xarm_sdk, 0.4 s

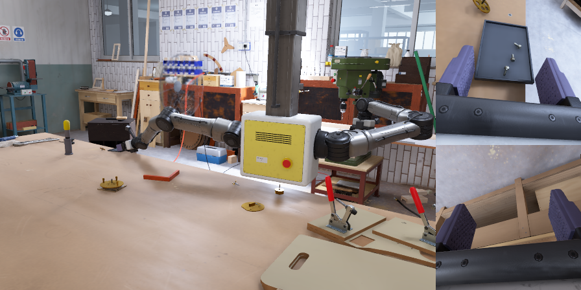R 468 -262 171, -8 3 -100, -34 -94 0, 93. L 146 1029 37, 11 94 -32, 99 -12 0, 78. Base. Camera -1530 -544 557, 85 47 -22, 49 -87 1
right.set_servo_cartesian([467.8, -262.0, 171.2, 180.0, 4.8, -20.2])
right.set_gripper_position(839)
left.set_servo_cartesian([145.5, 1028.8, 37.1, -179.7, -71.4, 82.9])
left.set_gripper_position(705)
base.move(0.0, 0.0, 0.0)

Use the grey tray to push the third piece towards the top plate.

right.set_servo_cartesian([468.3, -260.8, 171.2, 180.0, 4.8, -20.2])
left.set_servo_cartesian([154.0, 1032.0, 37.1, -179.8, -72.1, 83.7])
left.set_gripper_position(614)
base.move(0.1, -0.2, 0.0)
